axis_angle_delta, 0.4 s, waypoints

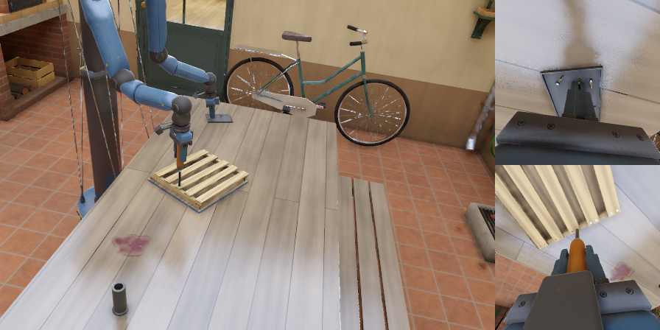R 547 -303 201, 0 0 -100, 88 -48 0, 30. L 301 436 17, 14 5 -99, -36 93 0, 2. Base. Camera 1273 -1474 1065, -30 79 -54, 90 42 12

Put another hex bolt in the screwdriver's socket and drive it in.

right position: 0.0 0.0 -0.2; rotation: 0.89 -0.46 0.02 0.4; gripper: 0.1
left position: 0.1 0.0 0.0; rotation: -0.17 0.99 -0.01 0.5; gripper: 0.0
base: 0.0 0.0 0.0
